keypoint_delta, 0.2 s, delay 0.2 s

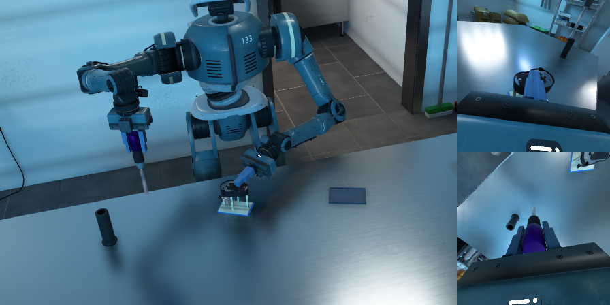R -349 831 1360, 0 100 0, 99 0 -17, 35. L -76 1036 1439, -69 19 -70, -71 0 70, 0. Base. Camera 1130, -6 54 84, 99 10 0

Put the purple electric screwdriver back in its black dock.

R408500468534501494465501506 L500503500501504500501504500 B500500500
